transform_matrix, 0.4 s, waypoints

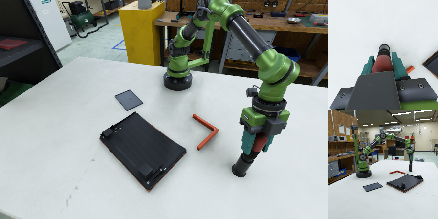R 573 -104 150, 22 -8 -97, -34 -94 0, 41. Camera 678 -441 542, -65 33 -69, 47 88 -2
matrix: 0.912 -0.343 0.224 0.573 -0.332 -0.940 -0.083 -0.104 0.239 0.002 -0.971 0.150; gripper: 0.041

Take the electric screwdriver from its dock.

matrix: 0.912 -0.342 0.226 0.573 -0.332 -0.940 -0.084 -0.104 0.241 0.001 -0.971 0.173; gripper: 0.031
